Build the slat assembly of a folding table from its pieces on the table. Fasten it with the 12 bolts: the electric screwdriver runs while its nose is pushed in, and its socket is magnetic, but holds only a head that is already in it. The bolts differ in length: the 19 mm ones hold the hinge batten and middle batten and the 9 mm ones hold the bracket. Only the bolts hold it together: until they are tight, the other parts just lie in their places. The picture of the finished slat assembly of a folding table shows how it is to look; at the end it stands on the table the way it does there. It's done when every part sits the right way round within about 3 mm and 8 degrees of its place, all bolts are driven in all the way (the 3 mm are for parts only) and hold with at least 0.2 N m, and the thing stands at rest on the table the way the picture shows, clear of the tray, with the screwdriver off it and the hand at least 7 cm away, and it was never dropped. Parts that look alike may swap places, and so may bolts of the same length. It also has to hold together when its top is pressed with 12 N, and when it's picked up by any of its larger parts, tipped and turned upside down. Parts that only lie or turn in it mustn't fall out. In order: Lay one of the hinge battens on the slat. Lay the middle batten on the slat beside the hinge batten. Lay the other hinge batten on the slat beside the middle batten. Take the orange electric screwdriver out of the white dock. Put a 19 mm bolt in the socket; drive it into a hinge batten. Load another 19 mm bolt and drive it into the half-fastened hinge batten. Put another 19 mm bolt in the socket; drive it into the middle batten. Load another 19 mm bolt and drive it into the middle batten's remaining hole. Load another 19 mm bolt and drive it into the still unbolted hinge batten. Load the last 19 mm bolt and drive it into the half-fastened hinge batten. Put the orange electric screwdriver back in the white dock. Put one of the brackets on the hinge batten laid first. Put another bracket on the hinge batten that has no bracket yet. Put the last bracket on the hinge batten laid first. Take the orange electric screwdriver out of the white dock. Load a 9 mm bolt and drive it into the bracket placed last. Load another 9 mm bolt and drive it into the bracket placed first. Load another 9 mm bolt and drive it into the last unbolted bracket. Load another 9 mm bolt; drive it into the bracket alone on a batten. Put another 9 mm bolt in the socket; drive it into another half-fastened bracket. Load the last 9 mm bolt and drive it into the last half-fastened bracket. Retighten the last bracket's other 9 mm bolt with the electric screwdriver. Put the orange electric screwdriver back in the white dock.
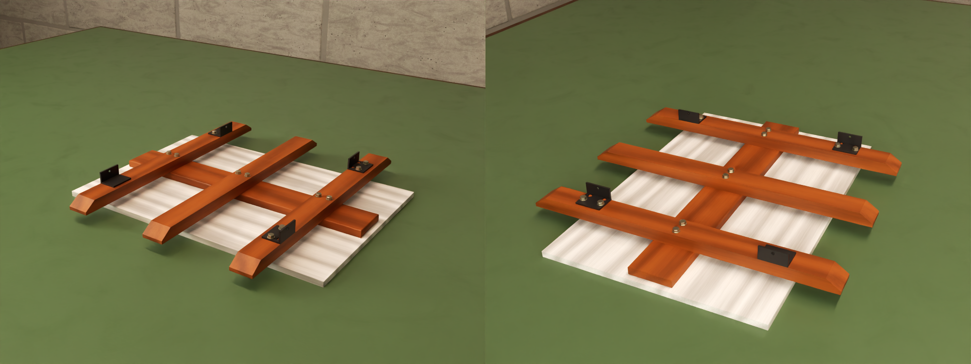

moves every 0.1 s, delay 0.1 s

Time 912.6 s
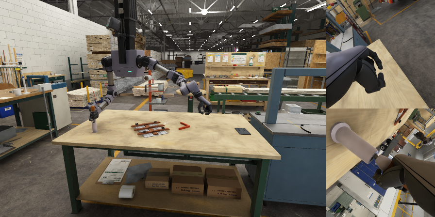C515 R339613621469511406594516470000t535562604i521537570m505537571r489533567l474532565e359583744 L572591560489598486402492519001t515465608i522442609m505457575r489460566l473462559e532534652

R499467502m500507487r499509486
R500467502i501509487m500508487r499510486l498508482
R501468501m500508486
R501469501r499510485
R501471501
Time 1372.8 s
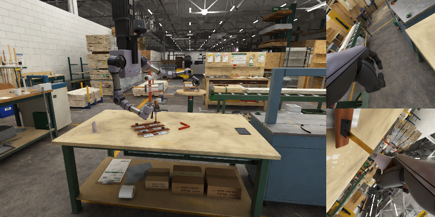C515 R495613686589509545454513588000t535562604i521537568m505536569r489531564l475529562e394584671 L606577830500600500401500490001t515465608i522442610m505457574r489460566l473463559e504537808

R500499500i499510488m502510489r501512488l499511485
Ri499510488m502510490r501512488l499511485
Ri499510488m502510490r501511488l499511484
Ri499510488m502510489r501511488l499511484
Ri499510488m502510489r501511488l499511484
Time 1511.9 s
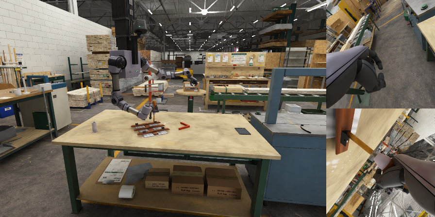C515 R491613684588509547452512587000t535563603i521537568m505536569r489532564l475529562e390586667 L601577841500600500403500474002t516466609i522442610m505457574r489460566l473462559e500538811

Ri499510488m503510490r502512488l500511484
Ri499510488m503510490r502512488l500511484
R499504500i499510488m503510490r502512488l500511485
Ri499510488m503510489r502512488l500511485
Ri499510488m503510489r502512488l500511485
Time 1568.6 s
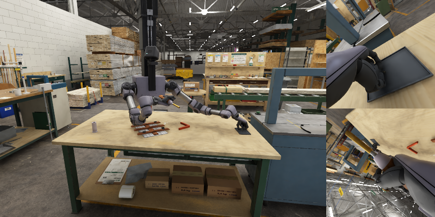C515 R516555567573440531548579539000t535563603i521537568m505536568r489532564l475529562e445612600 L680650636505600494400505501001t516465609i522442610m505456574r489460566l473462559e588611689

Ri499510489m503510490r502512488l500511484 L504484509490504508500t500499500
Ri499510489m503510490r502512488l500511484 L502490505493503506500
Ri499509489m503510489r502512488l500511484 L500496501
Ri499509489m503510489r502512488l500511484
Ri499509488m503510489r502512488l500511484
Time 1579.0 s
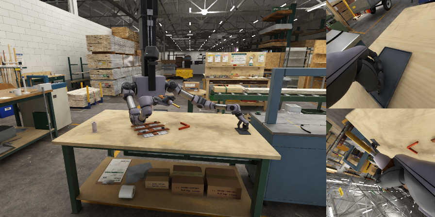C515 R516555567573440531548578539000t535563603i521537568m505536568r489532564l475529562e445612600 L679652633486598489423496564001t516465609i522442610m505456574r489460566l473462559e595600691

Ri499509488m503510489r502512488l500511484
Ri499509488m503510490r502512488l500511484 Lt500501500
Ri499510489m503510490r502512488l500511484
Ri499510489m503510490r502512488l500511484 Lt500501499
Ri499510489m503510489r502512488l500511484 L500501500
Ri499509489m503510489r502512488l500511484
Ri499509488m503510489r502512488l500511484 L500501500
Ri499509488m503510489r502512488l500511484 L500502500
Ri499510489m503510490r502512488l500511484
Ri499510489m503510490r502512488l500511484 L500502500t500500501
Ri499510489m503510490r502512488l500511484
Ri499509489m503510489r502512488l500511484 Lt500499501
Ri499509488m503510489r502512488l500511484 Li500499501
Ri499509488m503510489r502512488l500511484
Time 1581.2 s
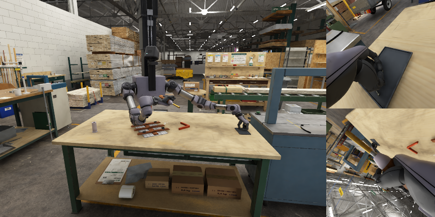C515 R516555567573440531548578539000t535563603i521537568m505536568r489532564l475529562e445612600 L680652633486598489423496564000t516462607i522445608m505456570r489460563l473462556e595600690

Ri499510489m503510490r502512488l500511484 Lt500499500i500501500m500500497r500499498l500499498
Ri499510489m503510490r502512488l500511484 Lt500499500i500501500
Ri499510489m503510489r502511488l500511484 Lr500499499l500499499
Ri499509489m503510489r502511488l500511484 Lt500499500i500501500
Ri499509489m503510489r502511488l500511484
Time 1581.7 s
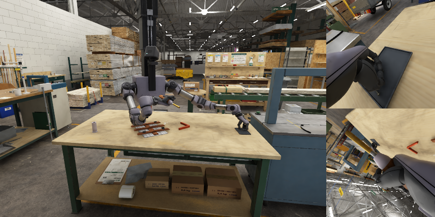C515 R516555567573440531548578539000t535563603i521537568m505536568r489532564l475529562e445612600 L680652633486598489423496564000t516461607i521447608m505456566r488459559l473461554e595600690

Ri499509489m503510490r502512488l500511484
Ri499510488m503510490r502512488l500511485 Lt500499500
Ri499510488m503510490r502512488l500511485
Ri499509489m503510489r502512488l500511484 Lt500496499i500503499
Ri499509489m503510489r502512488l500511484 Lt501493497i500506497m500499499r500499499l500500499
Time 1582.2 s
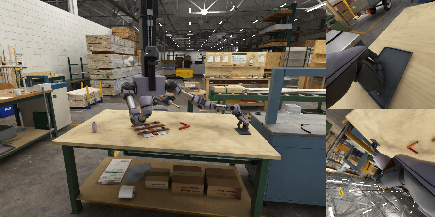C515 R516555567573440531548578539000t535563603i521537568m505536568r489532564l475529562e445612600 L680652633486598489423496564000t516460607i521447608m505456566r488459559l473461554e595600690

Ri499509489m503510489r502512488l500511484 Lt501492497i500507497m500499498r500499498l500499498
Ri499510488m503510490r502512488l500511484 Li499507496m500499498r500499498
Ri499509488m503510490r502512488l500511484 Lm500500498r500499498
Ri499509489m503510490r502512488l500511484 Lt501495498i499506497
Ri499510489m503510489r502512488l500511484 Lt501498500i500503499
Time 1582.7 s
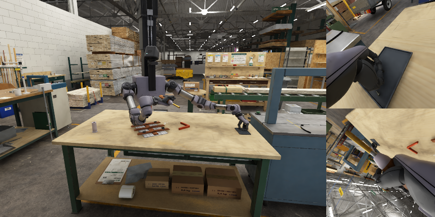C515 R516554567573440531548578539000t535563603i521537568m505536568r489532564l475529562e445612600 L680652633486598489423496564000t515459607i521448608m505455564r488457557l472460552e595600690

Ri499510489m503510489r502512488l500511484 Lt501499500i500502499m500500502r500501502l500501501
Ri499510489m503510489r502512488l500511484 L499500501m500501504r500502503l500501502
Ri499509488m503510490r502512488l500511484 L499498501r500502503
Ri499509488m503510490r502512488l500511484 L500494501m500500503r500501502l500500502
Ri499509488m503510490r502512488l500511485 L501490500
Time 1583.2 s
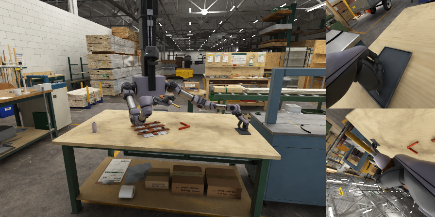C515 R516555567573440531548578539000t535563603i521537568m505536568r489532564l475529562e445612600 L679652633486598489423496564000t515459607i521448609m505456567r488459559l473461553e595600691

Ri499510489m503510490r502512488l500511485 L501490500m500500501r500500501
Ri499510489m503510489r502512488l500511484
Ri499510489m503510489r502511488l500511484
Ri499509489m503510489r502511488l500511484
Ri499509489m503510490r502512488l500511484 L500499499
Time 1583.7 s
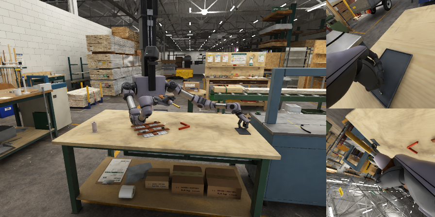C515 R516555567573440531548578539000t535563603i521537568m505536568r489532564l475529562e445612600 L680649634486598489423496564000t515459607i521448609m505456568r489459561l473461555e595599692

Ri499509489m503510490r502512488l500511484
Ri499510488m503510490r502512488l500511484
Ri499510488m503510489r502512488l500511484
Ri499509489m503510489r502512488l500511484
Ri499510489m503510489r502512488l500511484
Ri499510489m503510490r502512488l500511485
Ri499509488m503510490r502512488l500511485
Ri499509488m503510490r502512488l500511484
Ri499509488m503510489r502511488l500511484 Li500503498
Ri499510489m503510489r502512488l500511484
Ri499510489m503510489r502512488l500511484
Ri499510489m503510490r502512488l500511484
Ri499510489m503510490r502512488l500511484
Ri499509489m503510490r502512488l500511484
Ri499509488m503510490r502512488l500511484
Ri499509488m503510489r502512488l500511484
Ri499510488m503510489r502512488l500511484
Ri499510489m503510489r502512488l500511485
Ri499510489m503510490r502512488l500511485 Lt502499500
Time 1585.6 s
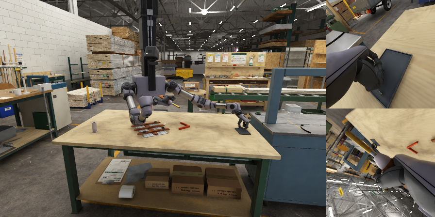C515 R516555567573440531548578539000t535563603i521537568m505536568r489532564l475529562e445612600 L680649634486598489423496564000t515459607i521448608m505456568r489459561l473461555e596599692

Ri499510489m503510490r502512488l500511484
Ri499509489m503510490r502511488l500511484
Ri499509489m503510489r502511488l500511484
Ri499509488m503510489r502512488l500511484
Ri499510488m503510489r502512488l500511484
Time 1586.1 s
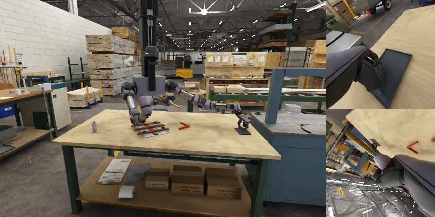C515 R516555567573440531548578539000t535563603i521537568m505536568r489532564l475529562e445612600 L680649634486598489423496564000t517460607i521448609m505456568r489459561l473461555e596599692

Ri499510489m503510490r502512488l500511484 Lt500496499i499505497m500500499
Ri499510489m503510490r502512488l500511484 Lt500495498r500500499l500500499
Ri499510489m503510490r502512488l500511484 Li500506496m500500498r500499498
Ri499509489m503510490r502512488l500511484 Lt501494497i499507495
Ri499509488m503510489r502512488l500511484 Lt501496498i499506496m500499498l500500499
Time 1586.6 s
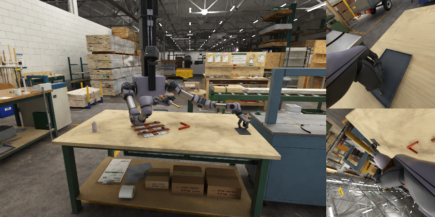C515 R516555567573440531548578539000t535563603i521537568m505536568r489532564l475529562e445612600 L680649634486598489423496564000t516459607i521448609m505456567r488459560l473461554e596599692

Ri499509488m503510489r502512488l500511484 Lt501498499i500504497m500499500
Ri499510489m503510489r502512488l500511484 Lm500500501r500501501l500500501
Ri499510489m503510490r502512488l500511485 Lm500501502r500501502
Ri499510489m503510490r502512488l500511485
Ri499509489m503510490r502512488l500511484 Lm500500501
Ri499509488m503510490r502511488l500511484 Lm500500501
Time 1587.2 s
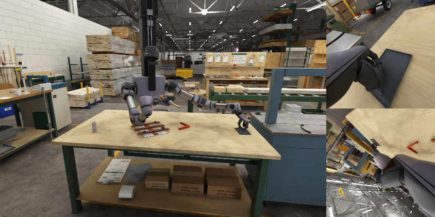C515 R516555567573440531548578539000t535563603i521537568m505536568r489532564l475529562e445612600 L680649634486598489423496564000t516459607i521448609m505456568r489459561l473461555e596599692

Ri499509488m503510489r502511488l500511484
Ri499510489m503510489r502512488l500511484 Ll500501501
Ri499510489m503510489r502512488l500511484
Ri499510489m503510490r502512488l500511484
Ri499509489m503510490r502512488l500511484
Ri499509489m503510490r502512488l500511484
Ri499509489m503510490r502512488l500511484
Ri499510488m503510489r502512488l500511485
Ri499510488m503510489r502512488l500511485
Ri499509489m503510489r502512488l500511484
Ri499510489m503510490r502512488l500511484
Ri499510489m503510490r502512488l500511484
Ri499509488m503510490r502512488l500511484
Ri499509488m503510489r502512488l500511484
Ri499509488m503510489r502512488l500511484
Ri499510489m503510490r502512488l500511484
Ri499510489m503510490r502512488l500511485 Lt502498500
Ri499510489m503510490r502512488l500511485
Ri499510489m503510489r502512488l500511484
Ri499509489m503510489r502512488l500511484
Ri499509488m503510489r502512488l500511484 Lt501497499
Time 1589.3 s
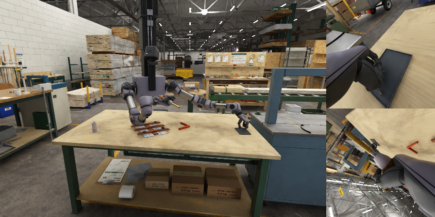C515 R516555567573440531548578539000t535563603i521537568m505536568r489532564l475529562e445612600 L680649634486598489423496564000t517460608i521448609m505456568r489459561l473462555e596599692

Ri499509488m503510490r502512488l500511484 Lt501496499i500505497l500500499
Ri499510489m503510490r502512488l500511484 Lt501496498i500506496m500500499r500500499l500499499
Ri499510489m503510490r502512488l500511484 Lt501495498m500500498
Ri499510489m503510490r502512488l500511484 Li500507495r500499498l500499499
Ri499509489m503510489r502512488l500511484 Lt501494498m500499498l500500498
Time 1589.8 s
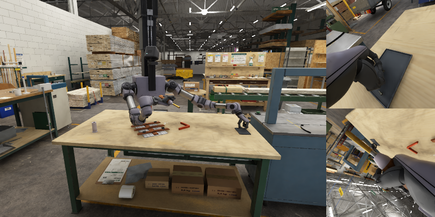C515 R516555567573440531548578539000t535563603i521537568m505536568r489532564l475529562e445612600 L680649634486598489423496564000t517459608i521448609m505456568r488459560l473461554e596599692

Ri499509489m503510489r502512488l500511484 Lt501493497i499508494m500499498r500499498l500500498
Ri499509489m503510489r502512488l500511484 Li499509494l500499498
Ri499510488m503510490r502512488l500511484 Lt501492496m500500498r500499498
Ri499510488m503510490r502512488l500511485 Li499510493l500499499
Ri499510489m503510490r502512488l500511485 Li499509494m500500498
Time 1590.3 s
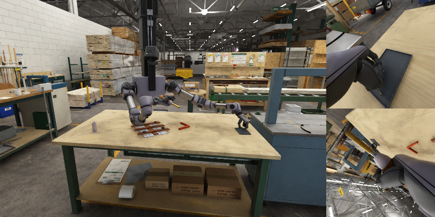C515 R516555567573440531548578539000t535563603i521537568m505536568r489532564l475529562e445612600 L680649634486598489423496564000t516459608i521448609m505455565r488458557l472460552e596599692

Ri499510489m503510490r502512488l500511484 Lt502496499i500506496m500500499
Ri499509489m503510489r502512488l500511484 Lt502498499i500504497m500500502r500501502l500501501
Ri499509488m503510489r502512488l500511484 Lm500501504r500501503l500501502
Ri499509488m503510489r502512488l500511484 Lt501498499r500501503l500501503
Ri499510488m503510490r502512488l500511484 Lm500500503r500501502
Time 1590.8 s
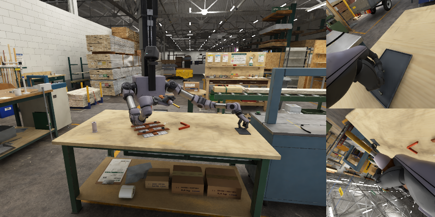C515 R516555567573440531548578539000t535563603i521537568m505536568r489532564l475529562e445612600 L680649634486598489423496564000t516459608i521448609m505456565r488458558l472461552e596599692

Ri499510489m503510490r502512488l500511484
Ri499510489m503510490r502512488l500511484 Lr500501501
Ri499510489m503510490r502512488l500511484 Lr500500501
Ri499510489m503510490r502512488l500511484 Ll500501501
Ri499509489m503510489r502512488l500511484
Ri499509488m503510489r502512488l500511484
Ri499509488m503510489r502512488l500511484
Ri499510489m503510490r502512488l500511485
Ri499510489m503510490r502512488l500511485 L500494500
Ri499510489m503510490r502512488l500511484 L499481500
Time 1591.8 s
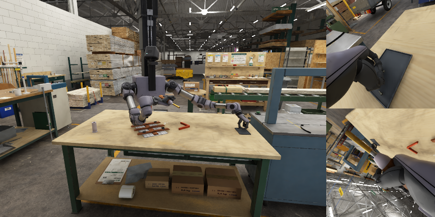C515 R516555567573440531548578539000t535563603i521537568m505536568r489532564l475529562e445612600 L680649634486598489423496564000t516459608i521448609m505456568r488459561l473462555e596599692

Ri499509489m503510489r502512488l500511484 L491473496500501499500
Ri499509489m503510489r502512488l500511484 L476476486501504498500
Ri499509488m503510489r502512488l500511484 L461484475501506498500
Ri499510488m503510490r502512488l500511484 L453489469501506498500
Ri499510489m503510490r502512488l500511484 L452492467501506498500
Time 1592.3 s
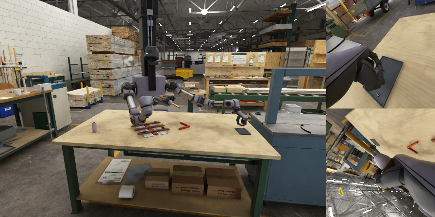C515 R516555567573440531548578539000t535563603i521537568m505536568r489532564l475529562e445612600 L671639629488599490426497567000t516459608i521448609m505456568r488459561l473462555e595600700

Ri499510489m503510490r502512488l500511485 L454494468502507498500
Ri499510489m503510490r502512488l500511484 L456495468502507498500
Ri499509489m503510489r502512488l500511484 L457495468501507498500
Ri499509488m503510489r502512488l500511484 L456494467501507498500
Ri499509488m503510489r502512488l500511484 L456494468502507497500
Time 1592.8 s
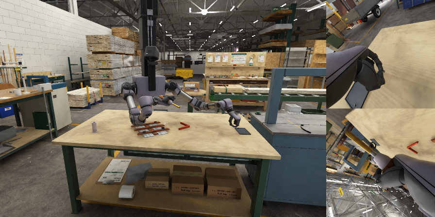C515 R516554567573439531548578539000t535563603i521537568m505536568r489532564l475529562e445612600 L646635611492600495435499576000t516459608i521448609m505456568r488459561l473462555e588611695

Ri499510489m503510490r502512488l500511484 L457493468502506497500
Ri499510489m503510490r502512488l500511485 L457492467502506497500
Ri499510489m503510490r502512488l500511485 L457491467502507498500
Ri499509489m503510490r502512488l500511484 L456492467502507498500
Ri499509488m503510489r502512488l500511484 L458493469501506498500
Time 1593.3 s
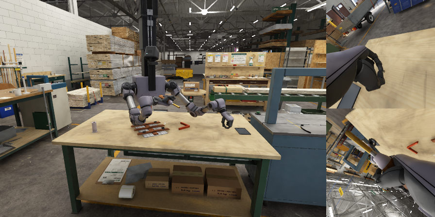C515 R516555567573439531548578539000t535563603i521537568m505536568r489532564l475529562e445612600 L626632596496600498442500582000t516459608i521448609m505456568r488459561l473462555e577620680

Ri499509488m503510489r502512488l500511484 L464495474501505498500
Ri499510489m503510489r502512488l500511484 L475497481501504498500
Ri499510489m503510490r502512488l500511484 L489499491
Ri499510489m503510490r502512488l500511484 L497500497
Ri499510489m503510490r502512488l500511484
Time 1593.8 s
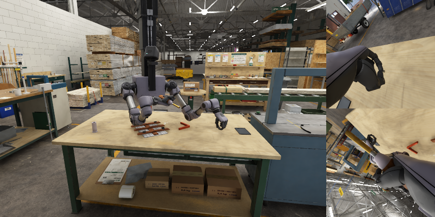C515 R516555567573440531548578539000t535563603i521537568m505536568r489532564l475529562e445612600 L611629584500600500449500586000t516459608i521448609m505456568r488459561l473462555e564624665

Ri499509489m503510490r502512488l500511484
Ri499509489m503510490r502512488l500511484
R500498500i499509488m503510489r502512488l500511484 L501498500
R500494500i499510488m503510489r502512488l500511484 L501494500e501494500
R501488500i499510489m503510489r502512488l500511484 L500489500e500489500
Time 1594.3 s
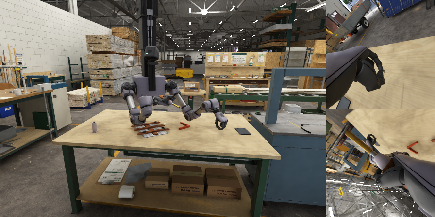C515 R516554567573440531548579539000t535563603i521537568m505536568r489532564l475529562e445612600 L611629584500600500449500586000t516459608i521448609m505456568r488459561l473462555e564624664

R501483499i499510489m503510490r502512488l500511485e500483500 L500484499e500483500
R500480499i499510489m503510490r502512488l500511485e500480500 L500481500e500480500
R500475500i499509489m503510490r502512488l500511484e500475500 L500476500e500475500
R500471500i499509488m503510489r502512488l500511484e500471501 L500472500e500471500
R501468500i499509488m503510489r502512488l500511484e500468501 L500468499e500467500
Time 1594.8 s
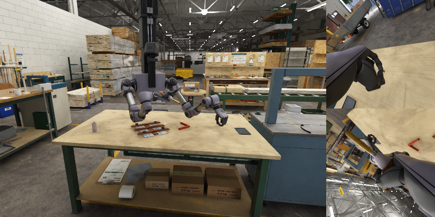C515 R516546567573439531548578539000t535563603i521537568m505536568r489532564l475529562e445604600 L611620585500600500449500586000t516459608i521448609m505456568r488459561l473462555e564615664

R500464500i499510489m503510490r502512488l500511484e499463502 L500465499e499462501
R500462500i499510489m503510490r502512488l500511484e499459503 L500462499e498458502
R500461500i499510489m503510490r502512488l500511484e498456505 L500462500e497454504
R500460500i499509489m503510490r502512488l500511484e497452507 L500460500e496449506
R501459500i499509489m503510489r502512488l500511484e496449509 L500460500e494445508
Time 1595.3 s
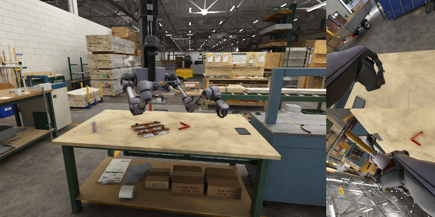C515 R516528567573440532548579539000t535563603i521537568m505536568r489532564l475529562e446588598 L611603584499600500449500586000t516459608i521448609m505456568r488459561l473462555e565601662

R501460500i499509489m503510489r502512488l500511484e495447512 L500461499e493442510
R500462500i499510488m503510489r502512488l500511484e494447514 L500463499e491440513
R500464500i499510488m503510490r502512488l500511484e493446517 L500464500e490438515
R500467500i499510489m503510490r502512488l500511485e492447519 L499467500e488438517
R500471500i499510489m503510490r502512488l500511485e492449521 L499471500e487440519
